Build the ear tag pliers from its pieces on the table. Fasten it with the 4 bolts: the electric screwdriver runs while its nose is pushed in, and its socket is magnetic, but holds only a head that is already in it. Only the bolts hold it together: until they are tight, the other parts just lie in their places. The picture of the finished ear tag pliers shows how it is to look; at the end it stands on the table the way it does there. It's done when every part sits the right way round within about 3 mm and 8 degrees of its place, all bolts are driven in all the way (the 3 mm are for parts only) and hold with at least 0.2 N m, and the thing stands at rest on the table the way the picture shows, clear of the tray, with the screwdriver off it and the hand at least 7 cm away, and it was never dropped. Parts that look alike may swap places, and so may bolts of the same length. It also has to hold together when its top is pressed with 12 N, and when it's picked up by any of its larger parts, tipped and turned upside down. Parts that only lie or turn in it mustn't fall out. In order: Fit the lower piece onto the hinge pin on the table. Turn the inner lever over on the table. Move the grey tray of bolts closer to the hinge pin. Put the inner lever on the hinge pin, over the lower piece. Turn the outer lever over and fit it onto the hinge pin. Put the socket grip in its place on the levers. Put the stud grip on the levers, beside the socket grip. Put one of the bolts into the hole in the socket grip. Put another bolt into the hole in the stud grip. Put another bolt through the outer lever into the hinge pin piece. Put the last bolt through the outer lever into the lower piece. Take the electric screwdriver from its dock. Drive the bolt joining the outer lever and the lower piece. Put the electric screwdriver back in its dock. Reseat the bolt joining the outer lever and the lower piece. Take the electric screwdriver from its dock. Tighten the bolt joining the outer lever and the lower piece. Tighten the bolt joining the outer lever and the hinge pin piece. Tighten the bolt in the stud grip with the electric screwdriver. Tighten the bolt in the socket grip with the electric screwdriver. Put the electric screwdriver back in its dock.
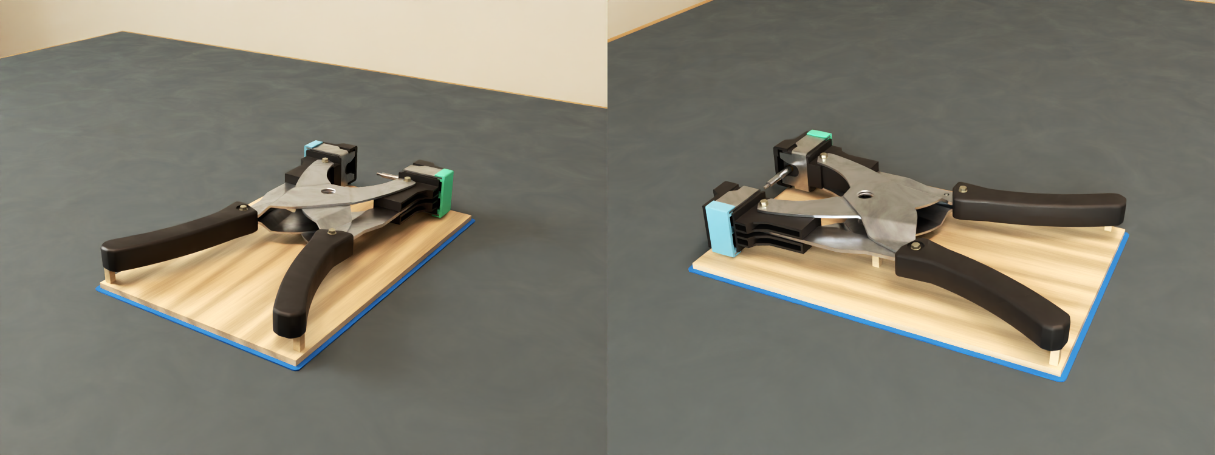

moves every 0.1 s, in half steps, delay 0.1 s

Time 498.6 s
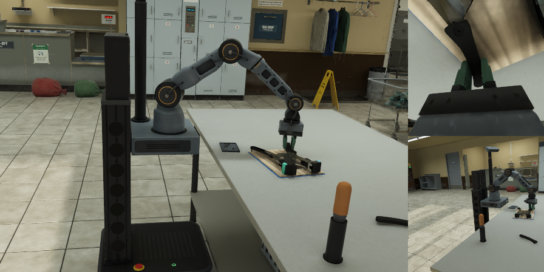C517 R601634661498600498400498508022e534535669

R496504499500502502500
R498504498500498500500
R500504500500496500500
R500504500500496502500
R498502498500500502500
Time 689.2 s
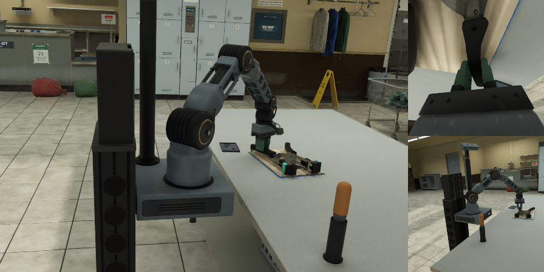C517 R572634652503600501423502436023e532535593

R502498500497496494500
R502502500500496500500
R502504500503496504500
hold
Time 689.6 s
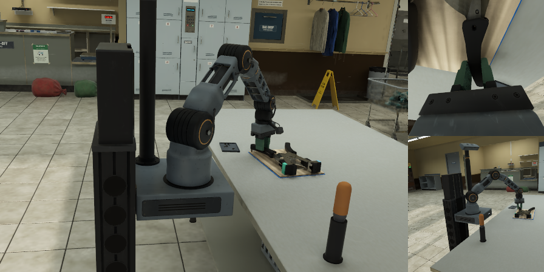C517 R572634652504600500425503434023e532535593

R502504500500502502500
R500504498500504500500
R500504498502506500500
R498502498502508500500
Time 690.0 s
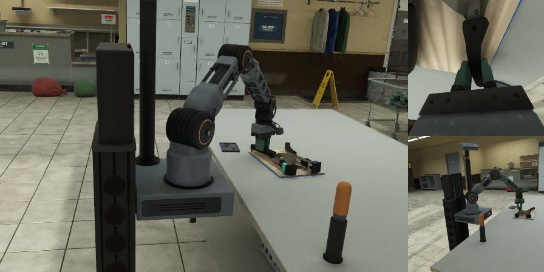C517 R572634652504600501424503435023e532535593

hold
R498502498500504502500
R500502500500500502500
R502502500500496502500
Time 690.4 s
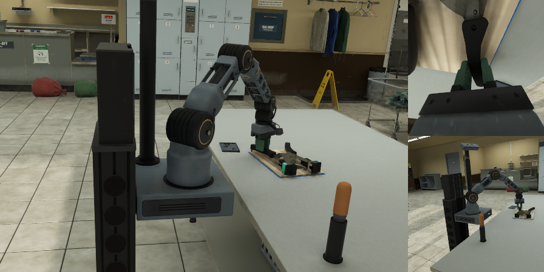C517 R572634652504600501423504436023e532535593

hold
hold
R500502500500500500500
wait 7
R500502500500502500515
R500502500500502500510
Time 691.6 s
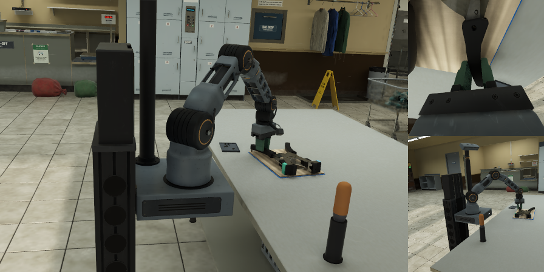C517 R572634652503600502424503435023e532535593

R500502500500500500500
hold
hold
hold
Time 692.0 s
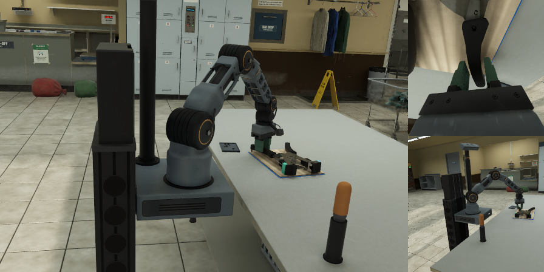C517 R572634652502600502424503435032e532535593

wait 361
R500496500
R500486500
R500478502500494500487
R497472505500482500500
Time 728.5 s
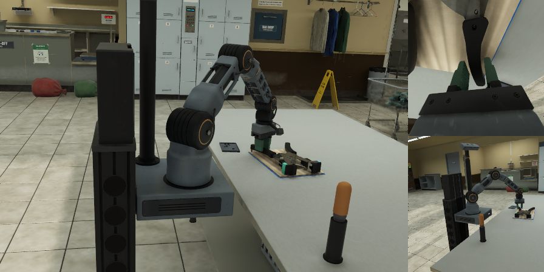C517 R572634652503600502424503435033e532535593

R493470507500470500500
R489470510500454498500
R486476512498442498500
R482480513498434498500
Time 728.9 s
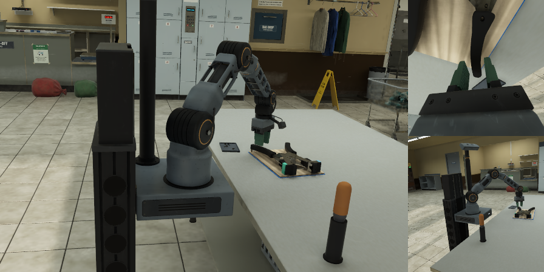C517 R571628653503600502435503424033e530532592

R480486515498430500500
R482492515498428500500
R484496515498428498500
R484496515500430498500
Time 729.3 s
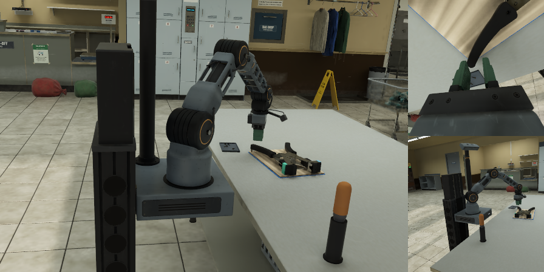C517 R567624656503600502478502403027e528531592

R482496515500428498500
R482498515498428500500
R480500513498428500500
R480500513498428498500
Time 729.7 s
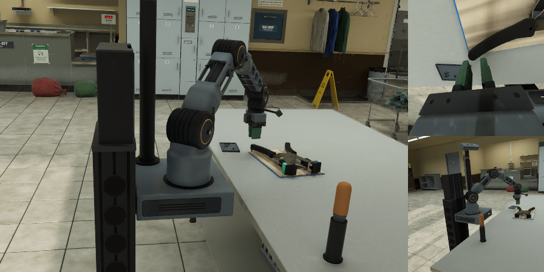C517 R563623659503600502535500406020e526532594

R482500513500428498500
R484500515498430498500
R484500516498430500500
R482500517498428500500
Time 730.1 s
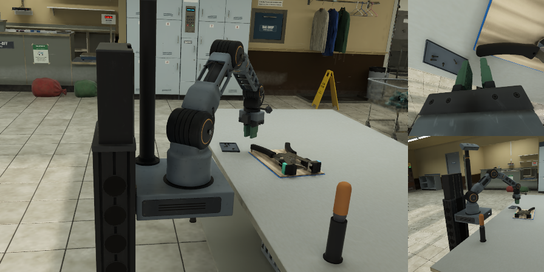C517 R559624662503600502573499432020e525532595

R484500515500428500500
R484502513500428498500
R484502515498428498500
R482502517498428498500
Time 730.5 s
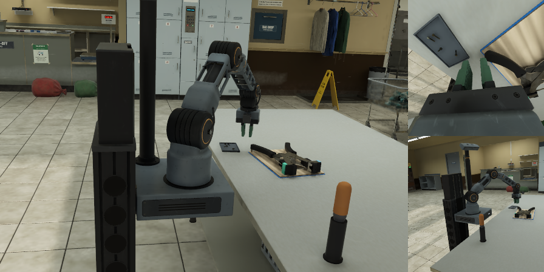C517 R555624665503600502599498484020e523533597

R482504517498428500500
R482506515498428500500
R482508515500430498500
R482510515500428498500
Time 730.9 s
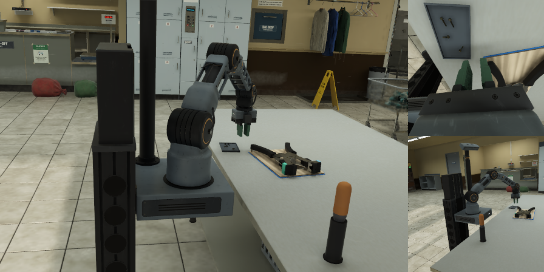C517 R552625669502600501594497535020e522535599

R482510513498428498500
R480510515498428500500
R480510517498428500500
R482512515498430500500
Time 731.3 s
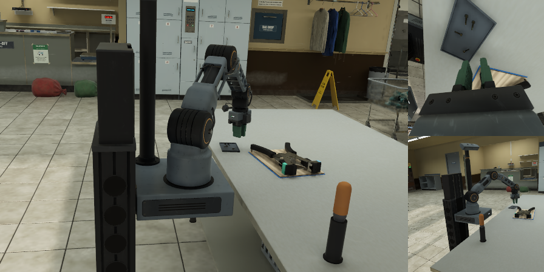C517 R548627672503600501563498577020e520537601

R482512515498430498500
R482510515500428498500
R484510515500432500500
R486514512498440500500
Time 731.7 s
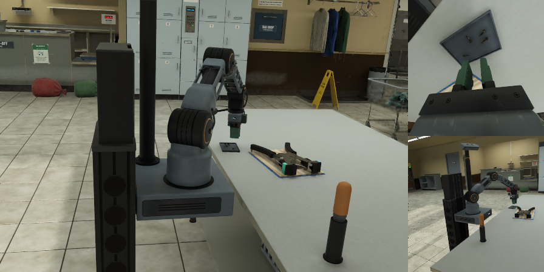C517 R544629675503600501517499599020e518539603

R487516510498452500500
R491516507500468500500
R497514505500482500500
R498508502500492500500
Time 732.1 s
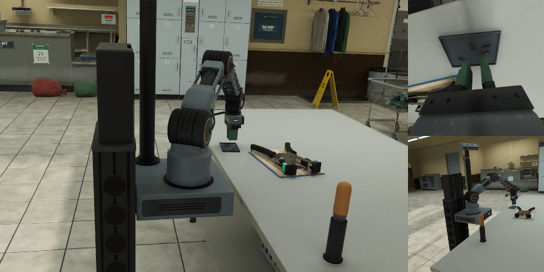C517 R541632677503600500483500599020e518542605

hold
hold
hold
hold
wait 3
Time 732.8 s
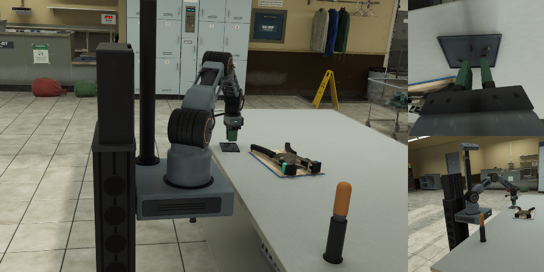C517 R541633678503600500478500598020e518543606

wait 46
R500502498500500500490
R500506498500498500500
R502510498500496500500
R502512498500496500500
R502510498500496500500
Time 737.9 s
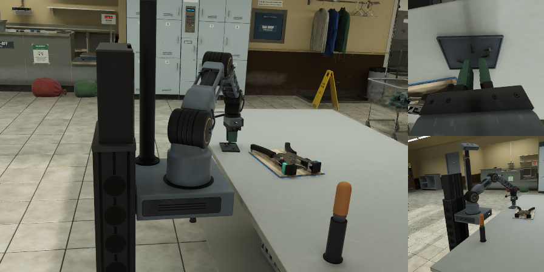C517 R541634677503600501477500597015e518543606

R500510498500496498500
R500510498500496498500
R500510498500496500500
R500510500
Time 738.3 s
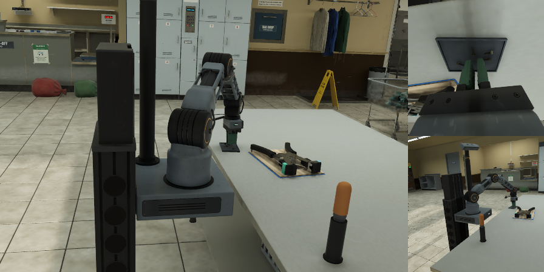C517 R541637677504600500474501596010e518544607

R500510500502498500500
R500510500
R500510500500498500500
R500508500
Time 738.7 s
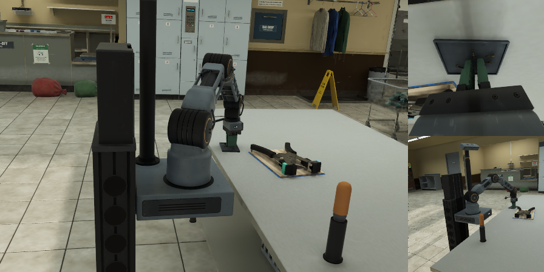C517 R541639677504600501472500596010e518544607

R500506500
hold
hold
R500500500500500500503
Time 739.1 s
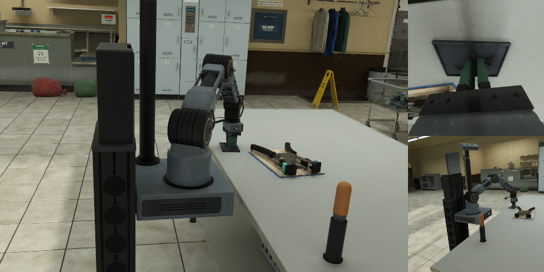C517 R541640677504600501472500596010e518545607

R500500500500500500503
R500500500500500500503
R498502498500500500503
R498502498500500500503
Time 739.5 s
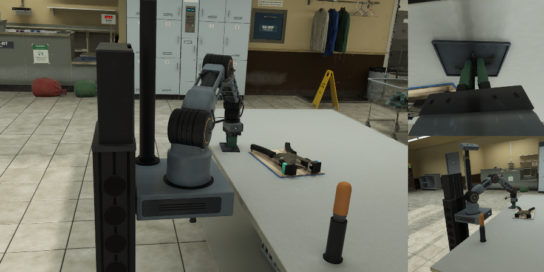C517 R541640677504600501472500596010e518545607

R498502498500500500495
R500500500500500500487
R500500500
hold
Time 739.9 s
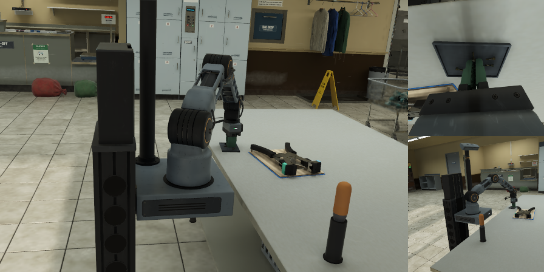C517 R541640677504600501472500596005e518545607

hold
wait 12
R500494500
R502488500
R509476495499504496500
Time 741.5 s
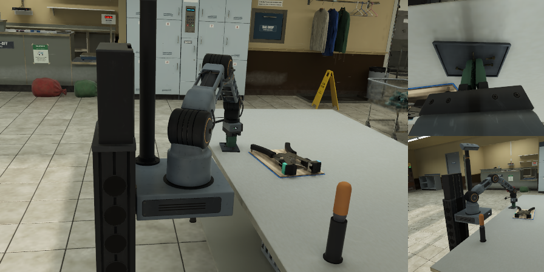C517 R541640677504600501472500596005e518545607

R523466489499510492500
R539456478496516484500
R554452470493524479500
R569446461492530475500
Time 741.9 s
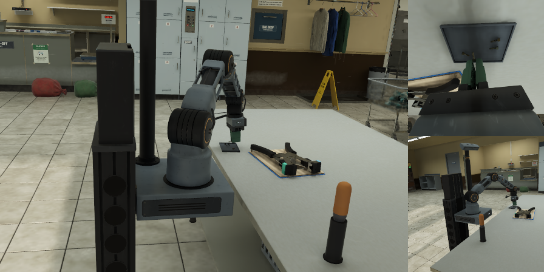C517 R547632674511599499480504598005e518541605

R582446453494536471500
R591458448491538467500
R595470447491540465500
R597478447491540465500
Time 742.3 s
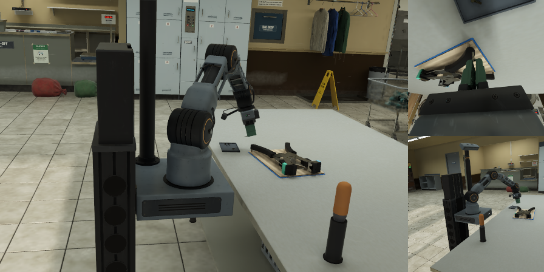C517 R564622664530595488508510599005e521536600

R597482445491542465500
R599488445490542463500
R599494445490542463500
R597496445490542463500
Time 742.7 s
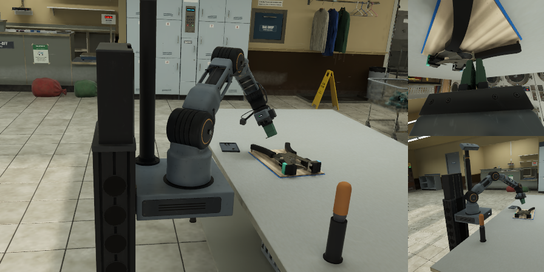C517 R582619654545585474535510593005e526538599

R591500446491540465500
R576510454492534471500
R557520465494526477500
R535526479496516484500
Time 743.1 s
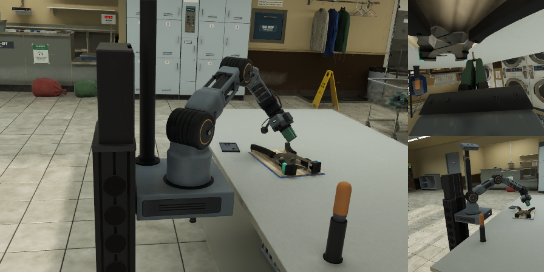C517 R602620643554570453563502577005e534546601

R518526487497508492500
R507520495499504496500
hold
hold
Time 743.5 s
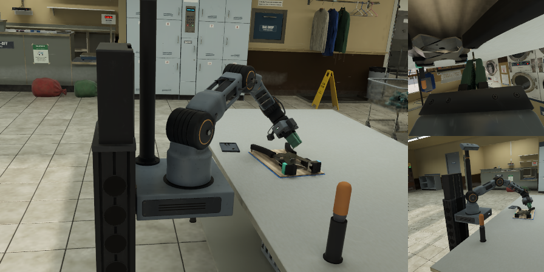C517 R606624640555566449568500573005e537553602

hold
hold
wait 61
R500506500498500500500
R500510500498500502500
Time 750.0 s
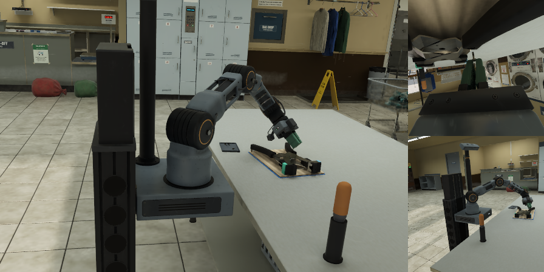C517 R606624640555566449568499573005e537553602

R500510500
R502508500
hold
R500504498
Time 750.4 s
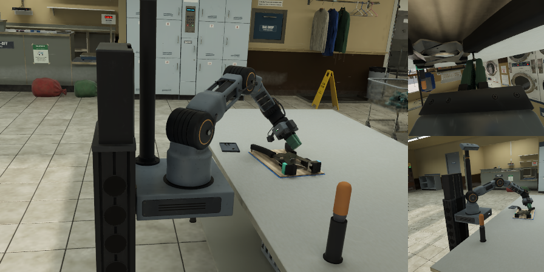C517 R606626641555566449568500573005e537554603

R497502496
hold
R500502498
R502502502
